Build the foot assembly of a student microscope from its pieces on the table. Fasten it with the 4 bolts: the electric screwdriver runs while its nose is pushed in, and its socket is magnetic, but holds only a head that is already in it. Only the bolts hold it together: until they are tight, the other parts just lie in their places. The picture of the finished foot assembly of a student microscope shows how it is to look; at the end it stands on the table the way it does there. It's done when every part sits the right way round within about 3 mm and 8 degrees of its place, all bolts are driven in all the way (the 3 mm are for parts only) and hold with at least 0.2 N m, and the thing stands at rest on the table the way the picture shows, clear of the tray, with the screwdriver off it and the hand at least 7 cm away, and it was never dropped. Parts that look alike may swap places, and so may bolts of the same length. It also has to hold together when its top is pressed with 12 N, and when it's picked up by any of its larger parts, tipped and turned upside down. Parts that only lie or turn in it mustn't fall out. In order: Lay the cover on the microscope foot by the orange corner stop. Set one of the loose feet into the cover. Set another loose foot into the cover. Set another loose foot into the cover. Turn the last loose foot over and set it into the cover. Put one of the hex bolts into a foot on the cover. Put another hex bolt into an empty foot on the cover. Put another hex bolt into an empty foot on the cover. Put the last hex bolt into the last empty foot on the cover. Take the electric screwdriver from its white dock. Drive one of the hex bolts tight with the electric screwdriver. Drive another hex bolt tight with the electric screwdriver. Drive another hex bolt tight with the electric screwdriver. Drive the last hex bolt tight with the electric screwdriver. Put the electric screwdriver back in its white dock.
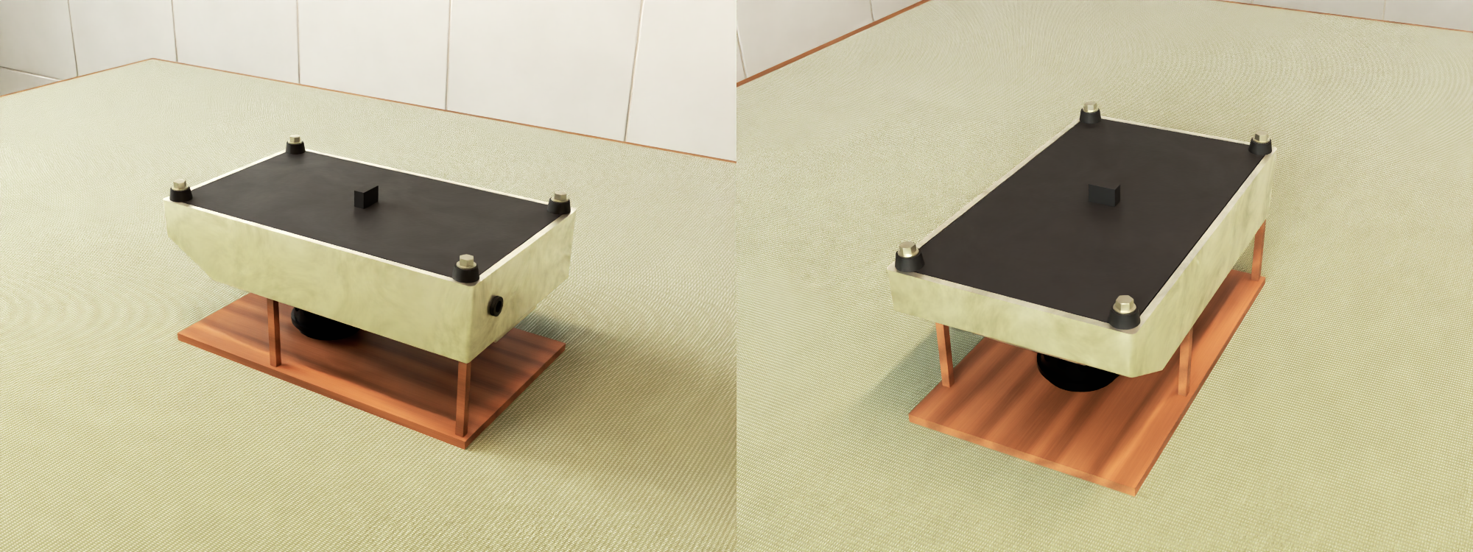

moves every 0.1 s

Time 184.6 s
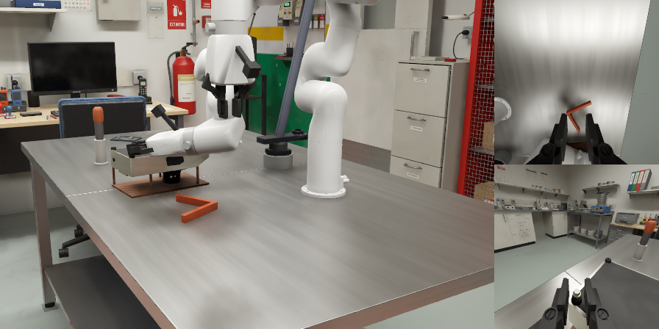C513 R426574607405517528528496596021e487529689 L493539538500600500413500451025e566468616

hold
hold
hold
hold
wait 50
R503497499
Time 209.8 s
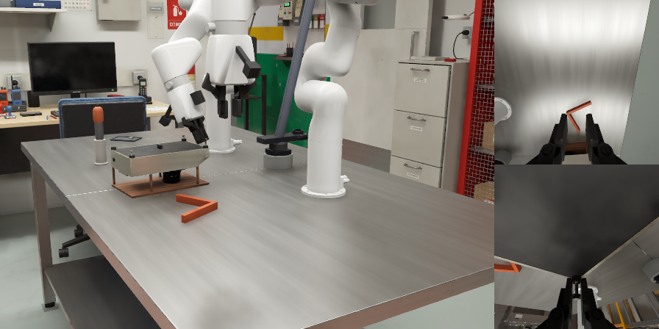C513 R469573642540590484539499592011e479471740 L494539538500600500413500451025e566468616

hold
Re489499503
hold
R499499500
hold
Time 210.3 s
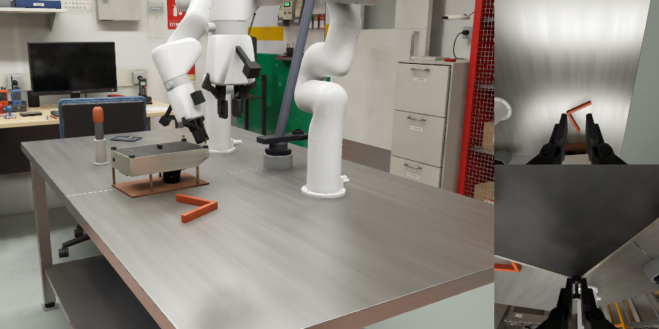C513 R469573642540590484539499592011e476470741 L494539538500600500413500451025e566468616

hold
hold
hold
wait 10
R499501500
R498502501
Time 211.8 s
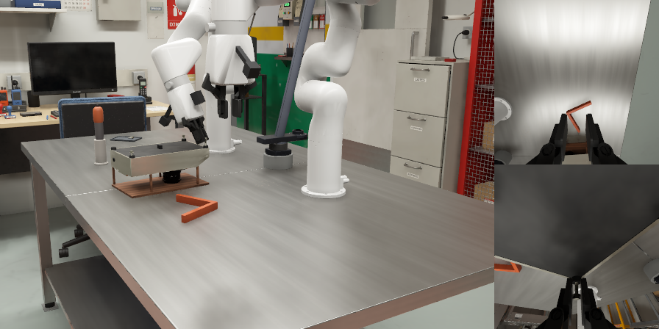C513 R469574642540590484539499592011e476470741 L494539538500600500413500451025e566468616

R498502501
R499502500
R500502500
R500502500
R500502500
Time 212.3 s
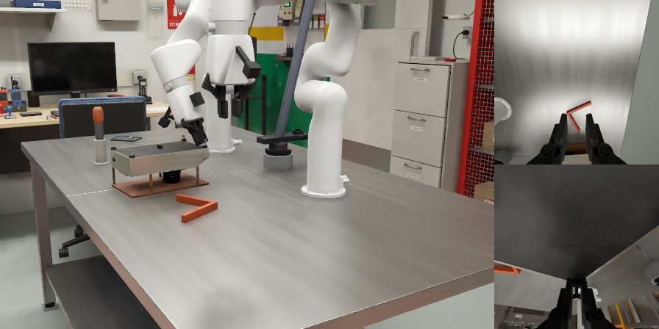C513 R468575642540590484539499592011e476470740 L494539538500600500413500451025e566468616

hold
hold
hold
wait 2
Re494500502
hold
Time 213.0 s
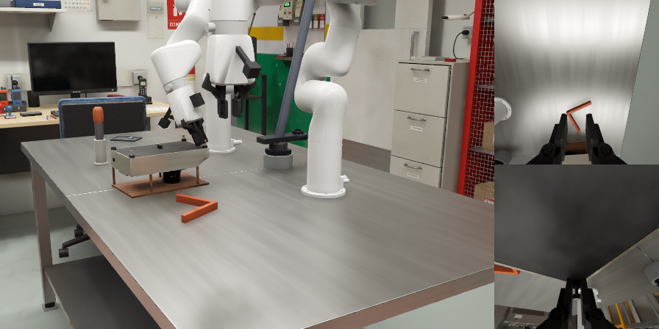C513 R468575642540590484539499592011e476470740 L494539538500600500413500451025e566468616

hold
hold
hold
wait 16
R500501500
R500502500
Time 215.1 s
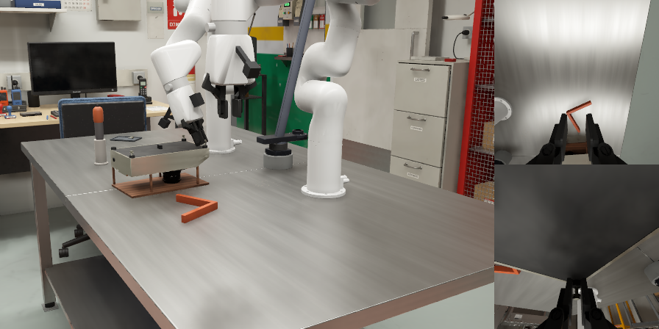C513 R468575642540590484539499592011e475470740 L494539538500600500413500451025e566468616

R500503500
hold
R500501500500500500514
R500500500500500500510
hold
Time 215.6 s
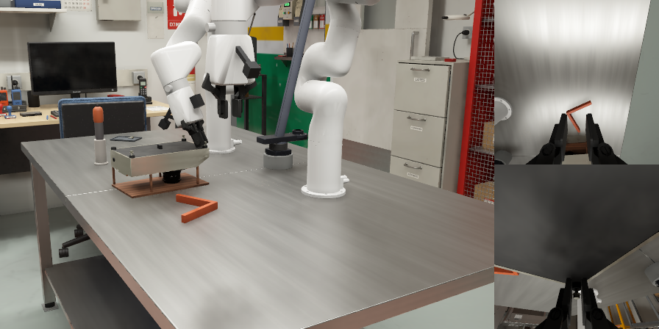C513 R469576642540590484539499592017e475471740 L494539538500600500413500451025e566468616

hold
hold
hold
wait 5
Re495500502
hold
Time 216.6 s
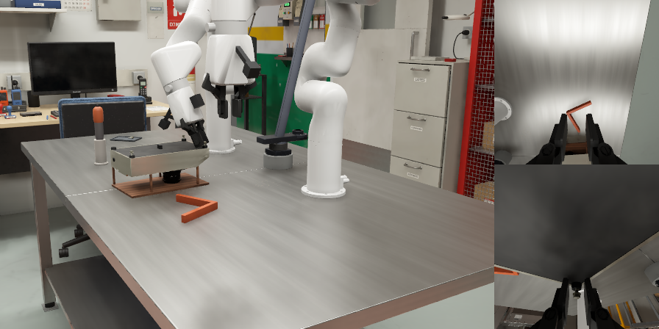C513 R469576642540590484539499592021e474471740 L494539538500600500413500451025e566468616

hold
hold
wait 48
R499498500
R497493501
R493486503
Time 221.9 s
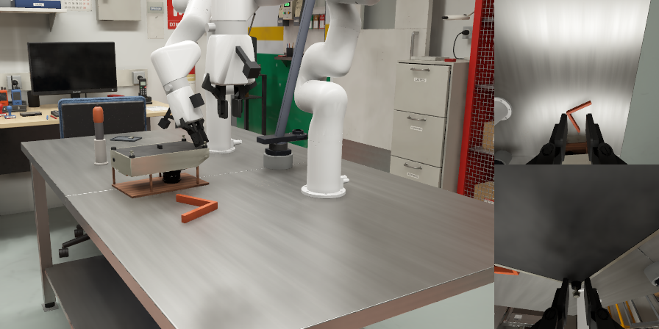C513 R468575642540590484539499592021e474470741 L494539538500600500413500451025e566468616

R486477506499497501500
R477472510498492501500
R467474516497487502500
R461481523496483502500
R459485526495481502500
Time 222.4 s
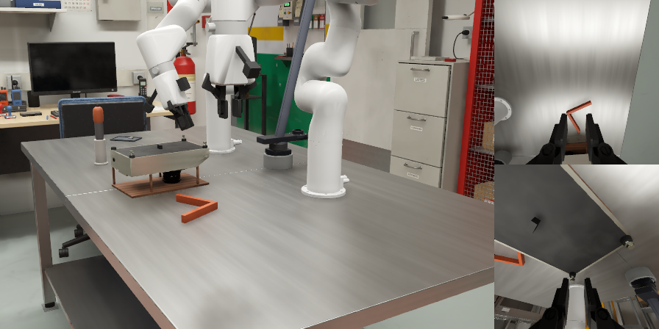C513 R455563649540591486524505597021e471469748 L494539538500600500413500451025e566468616

R457488528495480502500
R458491530496480502500
R459493530496481502500
R459495532496481502500
R461495533495481503500
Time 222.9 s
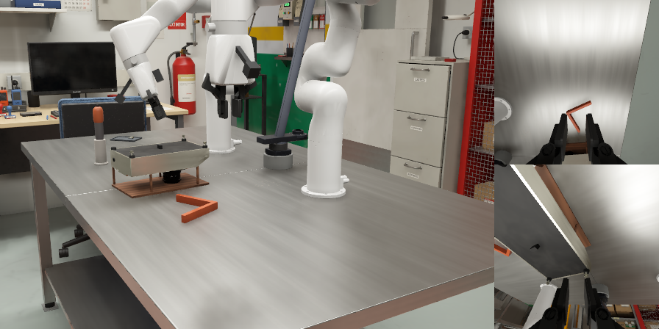C513 R434559664540591492489514598021e469468751 L494539538500600500413500451025e566468616

R465495534495481503500
R465496536496481503500
R466497536496481502500
R466498537496481502500
R466500540495481502500
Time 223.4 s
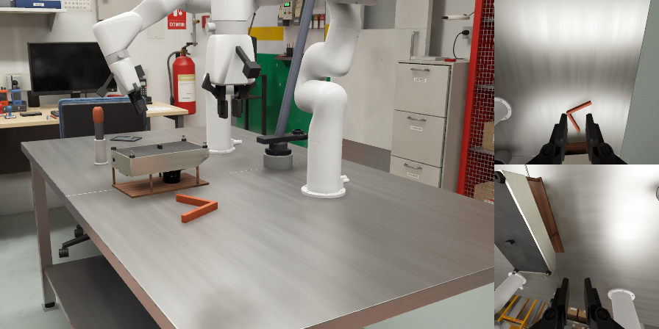C513 R415557683538593497456521587021e467468754 L494539538500600500413500451025e566468616

R470501539495481503500
R471501541496481503500
R472500543496480503500
R473502544496481502500
R473503546495481502500
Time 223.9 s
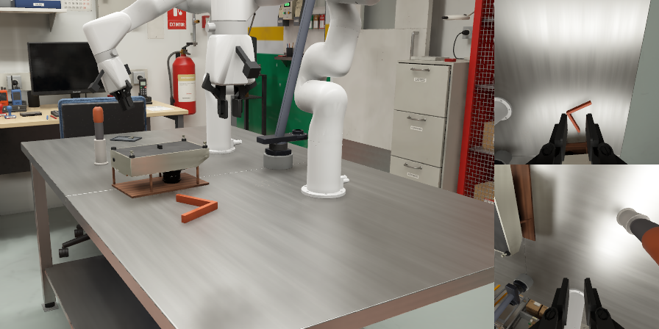C513 R400557705534594501428525565021e466468758 L494539538500600500413500451025e566468616

R476504545495481503500
R478503544495481503500
R479504546496481503500
R481505547496481503500
R483506547495481503500e501500514
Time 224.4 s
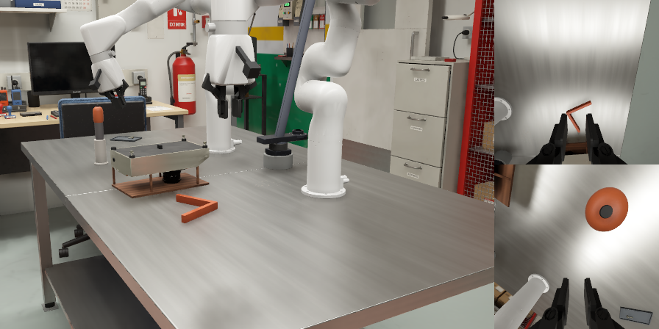C513 R389559728529596503410526534021e466468762 L494539538500600500413500451025e566468616

R485506548495481503500
R487507549495480502500
R487507549495481503500
R488509549496481503500
R490510550496481503500
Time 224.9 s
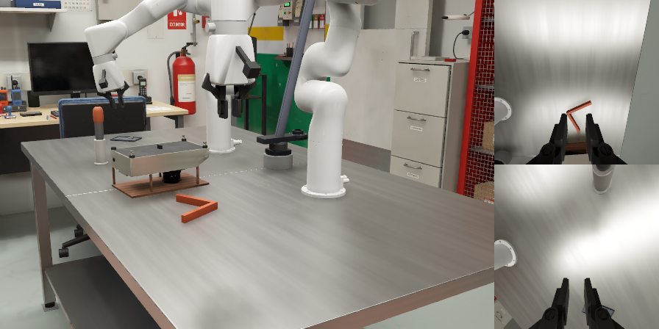C513 R382563753523597503403523499021e467468767 L494539538500600500413500451025e566468616

R492511549495480503500
R493512551495481503500
R495513549495481503500
R497515548495481503500
R498515548495481503500
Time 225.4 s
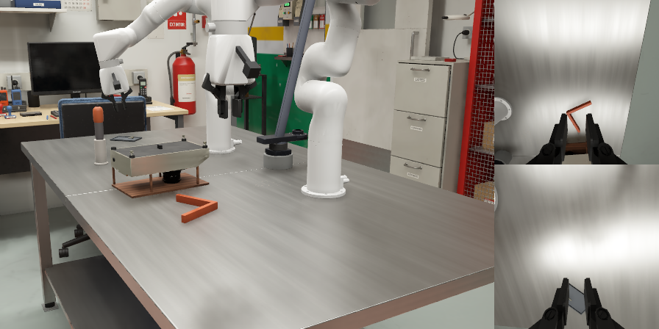C513 R378570779518598500408517464021e466468767 L494539538500600500413500451025e566468616

R500517547496481503500
R501518547496481503500
R503521546495481503500
R504524545495480503500
R505526540496482503500
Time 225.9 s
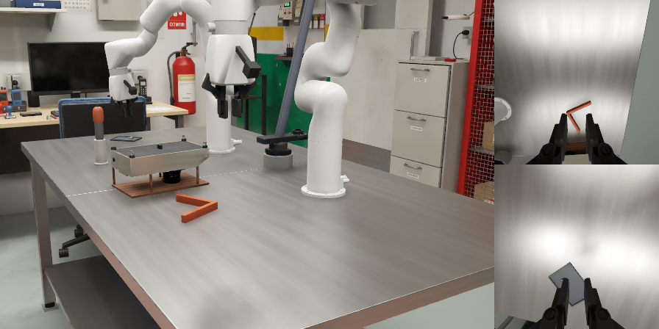C513 R380580803514599497425508434021e454471756 L493539538500600500413500451025e566468616

R504523528497486502500e482506510
R503518519497490502500e496501526
R502514513498492502500e506498535
R502514512498492502500e509499537
R502515512498492502500e509501537
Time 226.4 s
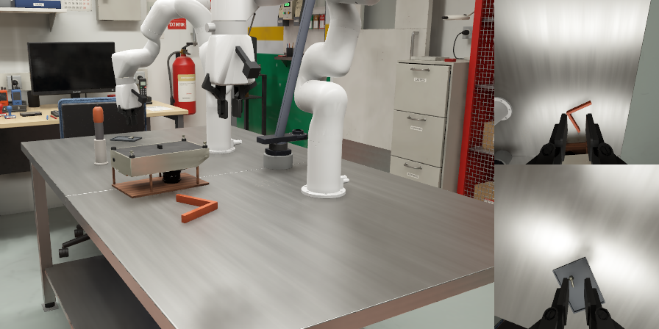C513 R382590814513599495439504421021e450473768 L493539538500600500413500451025e566468616

R502517511498492502500e508503537
R501522508498491502500e506506537
R500520504498493502500e504506529
R499513501
R499507500499499501500
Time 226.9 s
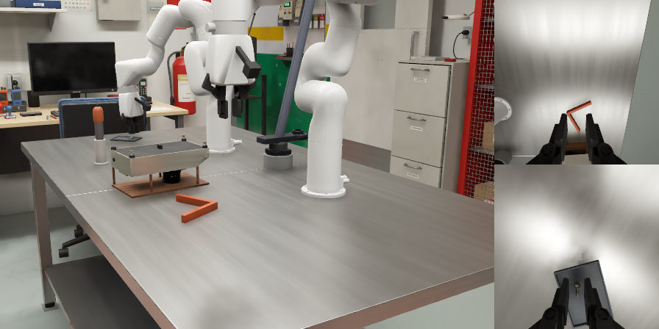C513 R382599818511599494449501414021e451475783 L494539538500600500413500451025e566468616

hold
hold
hold
hold
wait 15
R500503500500499500500
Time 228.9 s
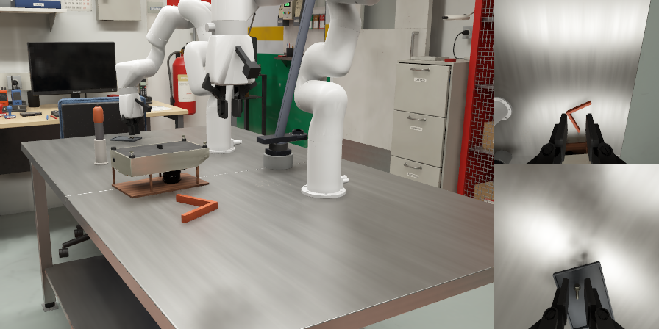C513 R382600818511599493449500414021e451475784 L493539538500600500413500451025e566468616

R499507500500498501500
R500509500500498501500
R500507500
R500505500
R500504499
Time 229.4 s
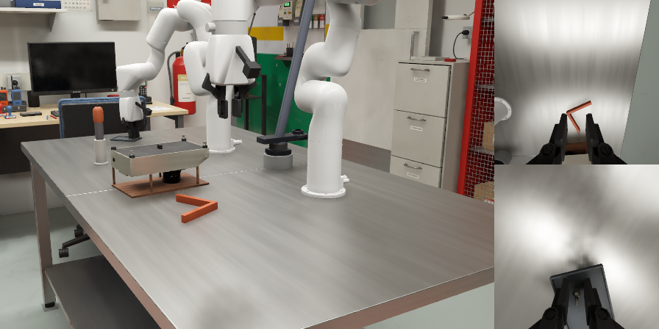C513 R382603818510599494451499413021e450476785 L494539538500600500413500451025e566468616

R500503500
R500501500500500500486
hold
R500500500
hold
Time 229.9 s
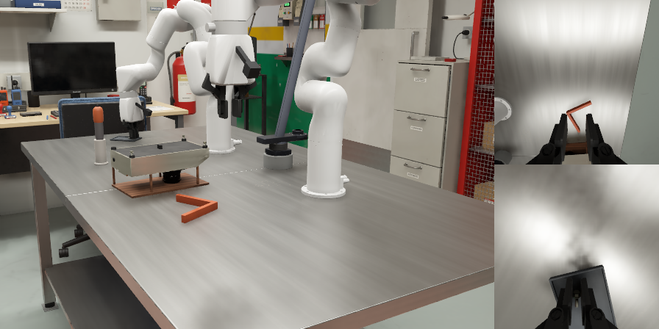C513 R382604818510599494451499413011e449477785 L494539538500600500413500451025e566468616

hold
hold
hold
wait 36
R500499500
R500494500
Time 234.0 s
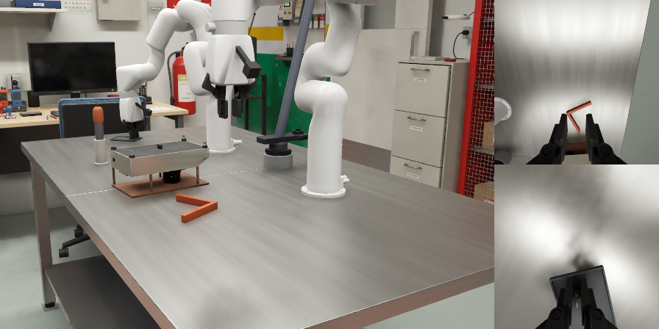C513 R382604818510599494451499413011e450477785 L494539538500600500413500451025e566468616

R499485500500500499500
R499471500500500498500e514493495
R500459499499500497500e519492494
R502451498497500496500e520491492
R501445495496499495500e518492491
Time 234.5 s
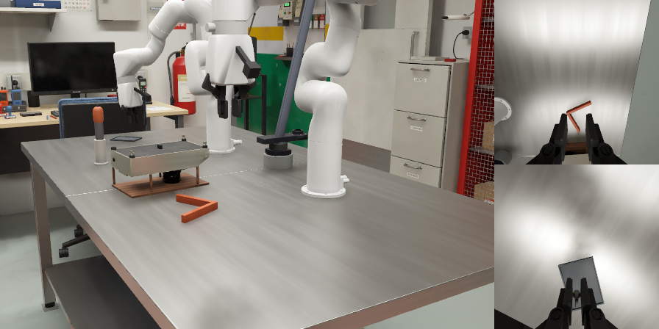C513 R383585817514599492451500413011e457473782 L494539538500600500413500451025e566468616

R503443493496500494500e516494492
R503444490496500494500e512495492
R504444488496500494500e509496491
R504444485496500493500
R506446482496500493500e504497491
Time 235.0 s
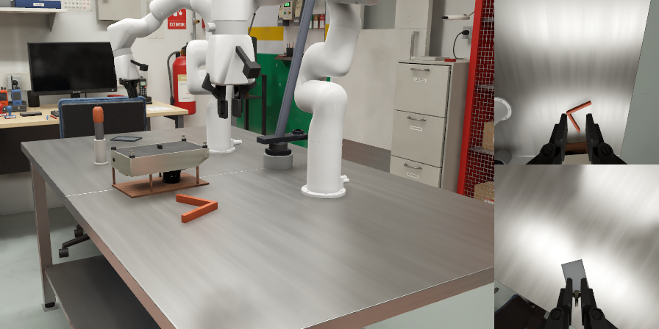C513 R385557810523596487451500413011e463470775 L494539538500600500413500451025e566468616

R507448478496499494500
R508449474497499494500
R508450470497500493500
R509453467496500493500
R509456464496500494500
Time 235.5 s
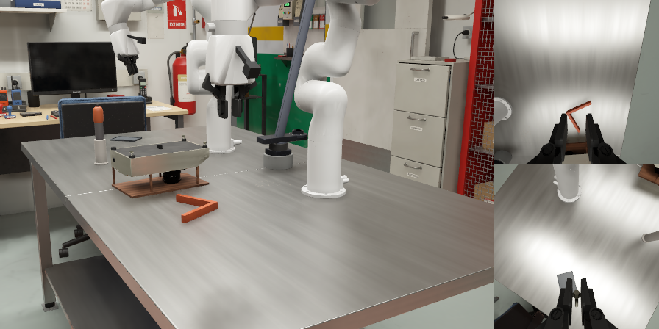C513 R389532796533593482452500412011e464469766 L494539538500600500413500451025e566468616

R510459459496500494500
R510463456496500493500
R511467453496500493500e500500486
R511471449496500494500
R510475447496500494500
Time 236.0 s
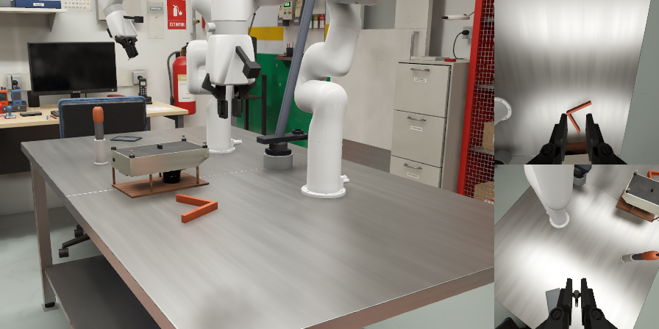C513 R394515772541588478452500412011e465468757 L494539538500600500413500451025e566468616

R510479447496500494500
R510484445496500494500
R509488444497499494500e501501488
R509491445497500494500
R509493441496500494500
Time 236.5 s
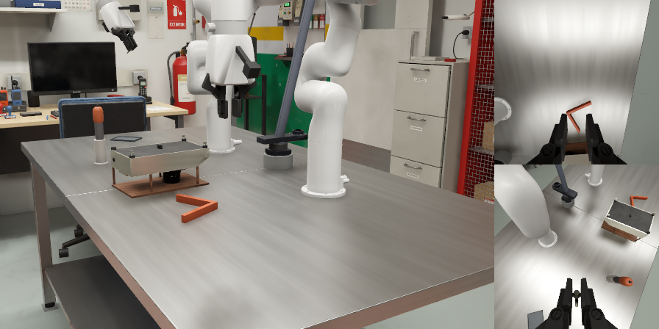C513 R399508744550583474453501412011e466469751 L494539538500600500413500451025e566468616

R509497442496500494500e502501490
R508501442496500494500
R508505441496500494500e500502491
R507506445496500495500
R506509444497500495500e497502494
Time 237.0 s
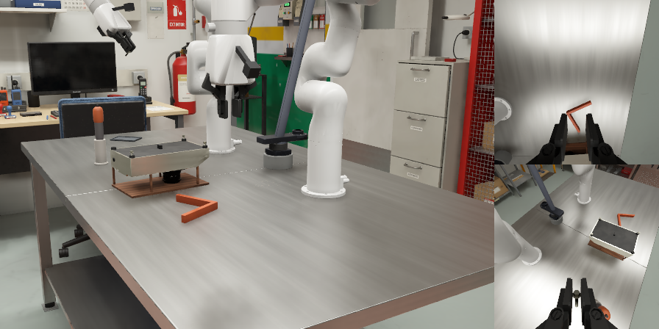C513 R403509714558575470454500411011e466470747 L494539538500600500413500451025e566468616

R505511444497501495500
R504514445496501495500e494506479
R503515446496501495500
R503518446497500495500
R502520446497500495500
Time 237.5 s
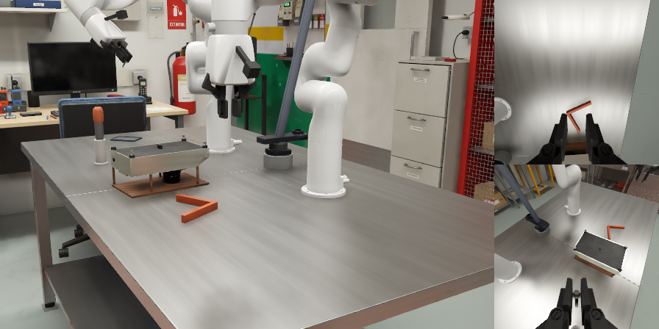C513 R406517686565568467454501411011e463473736 L494539538500600500413500451025e566468616

R502522448496501495500
R501524449496501494500
R501527451496501495500
R501530451497500495500
R500532453497501495500
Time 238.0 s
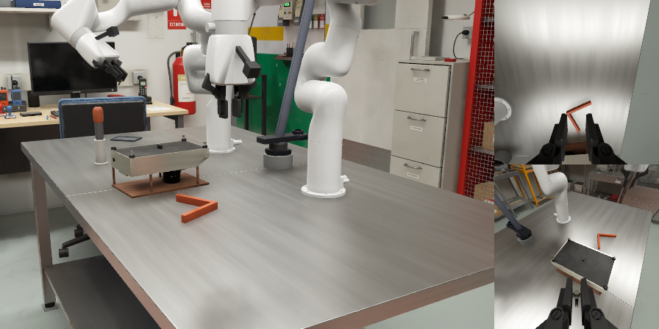C513 R407530660572560464455501411011e457482721 L494539538500600500413500451025e566468616

R499535455497501495500
R498538458496501495500
R499542459496500494500
R499544464496501495500
R498546470497501495500
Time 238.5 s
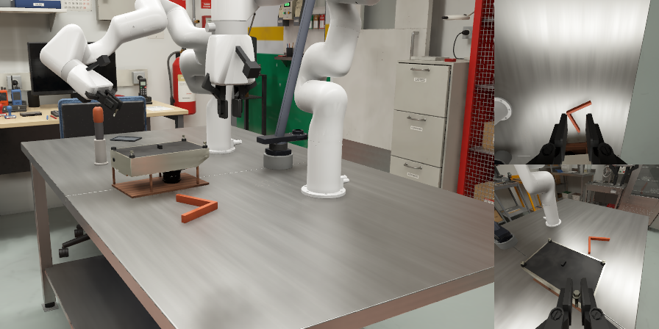C513 R406551639577550461454500411011e450496709 L494539538500600500413500451025e566468616

R498547477497501495500
R498543485497501496500
R498534492498501498500
R498524497499500499500
R499513499
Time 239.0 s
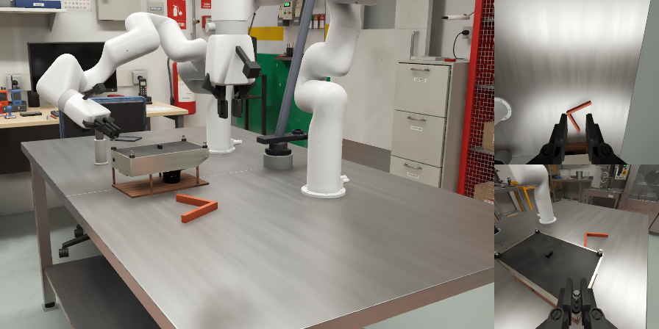C513 R406568634580544459454500411011e444507704 L494539538500600500413500451025e566468616

R500508500
hold
hold
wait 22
R500501500
R500502500499501500500
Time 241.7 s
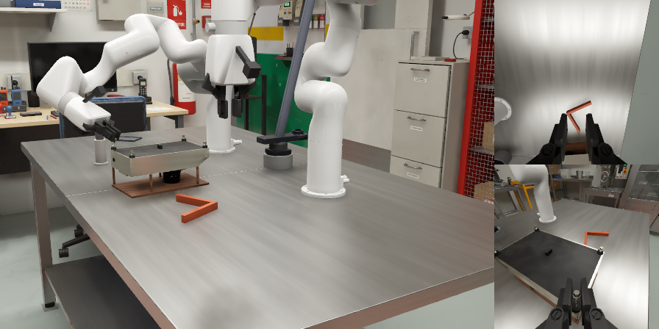C513 R406569634580545459454500411011e444508704 L494539538500600500413500451025e566468616

R500503500
hold
R501501499
hold
R502501499
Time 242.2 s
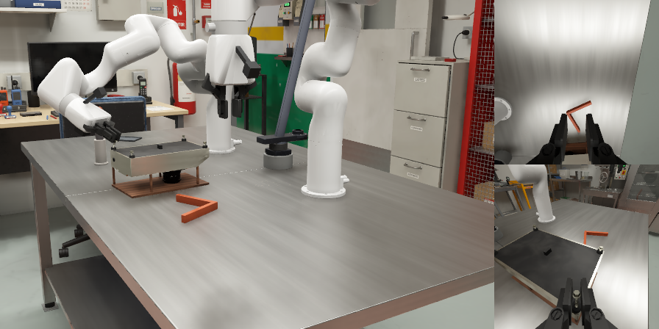C513 R406570634579544458454499411011e444508703 L494539538500600500413500451025e566468616

hold
R501500500499500498500
R499500501497500495500
R497502501495500490500
R497501502494500487500
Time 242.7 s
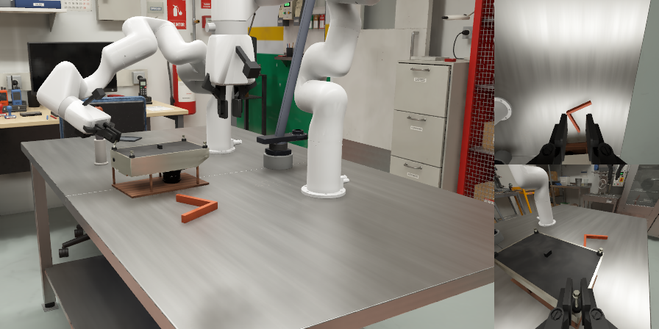C513 R406571634582537457454499411011e441510704 L494539538500600500413500451025e566468616

R496501502493500485500
R496501502492500485500
R495502503491500484500
R495502503492500484500
R496501502495500490500
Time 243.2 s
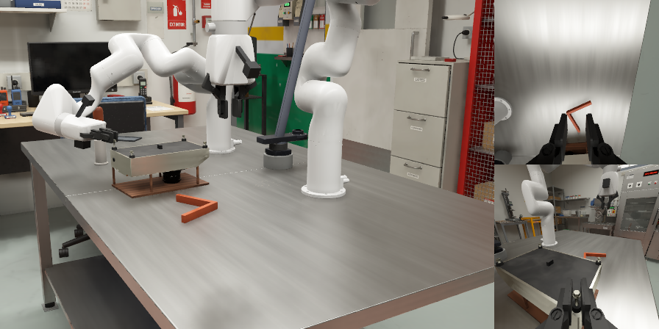C513 R404571635588509454454500411011e430521707 L494539538500600500413500451025e566468616

hold
hold
R500501501500500500500
Re504507494
hold
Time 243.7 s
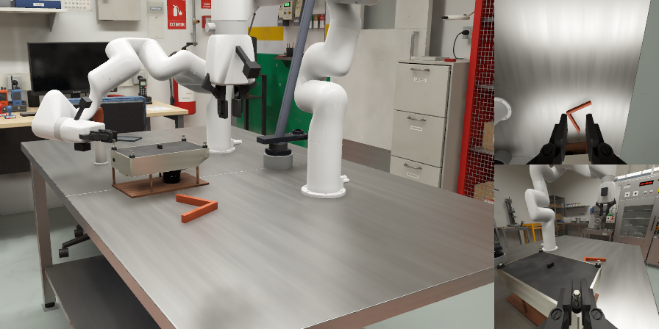C513 R403571635588505454454499411011e429523707 L494539538500600500413500451025e566468616

hold
hold
hold
hold
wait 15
R500501500
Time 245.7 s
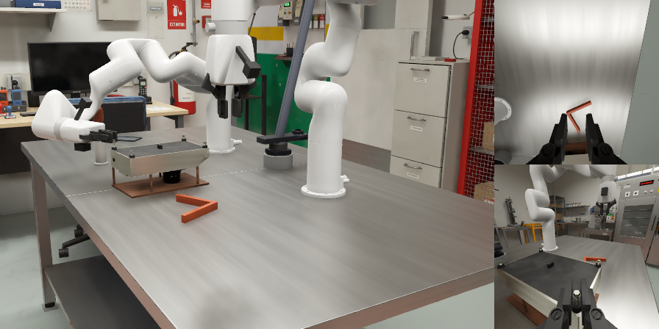C513 R403571635589504454454499411011e430524706 L494539538500600500413500451025e566468616

R500502500
hold
R500502500
hold
R500502500
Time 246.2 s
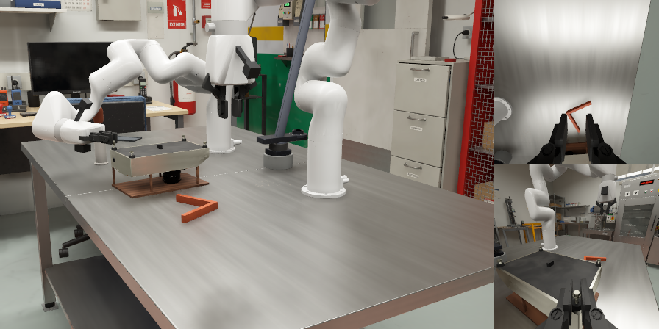C513 R403572635589504454454499411011e430525706 L494539538500600500413500451025e566468616

R500502500
hold
hold
hold
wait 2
Re503504496
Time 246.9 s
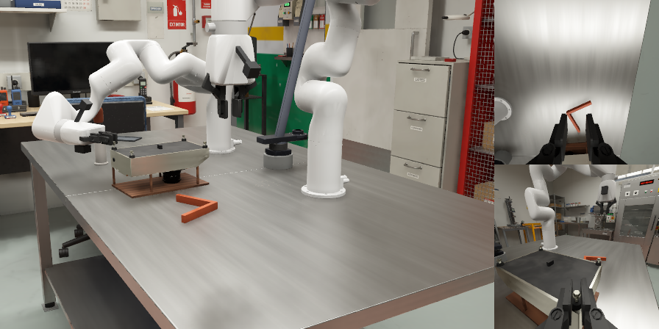C513 R403573635589504454454499411011e429525706 L494539538500600500413500451025e566468616

hold
hold
hold
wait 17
R500501500
R500502501
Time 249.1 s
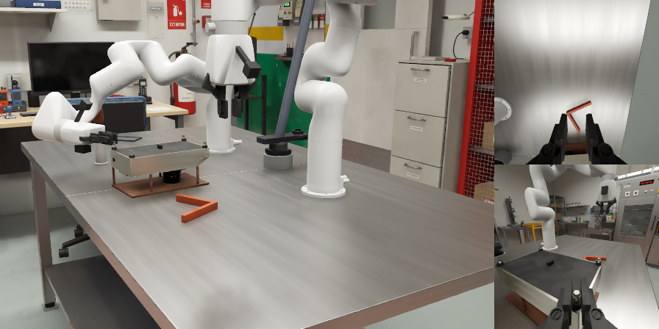C513 R403573635589504454454499411011e430526705 L494539538500600500413500451025e566468616

R500503501
R500503500
hold
R500501500500500500515
R500501500500500500510
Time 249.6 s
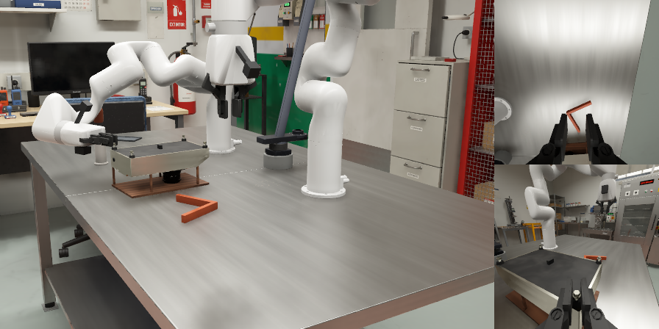C513 R403574635589504454454499411011e430527705 L494539538500600500413500451025e566468616

hold
R500500500
hold
hold
hold
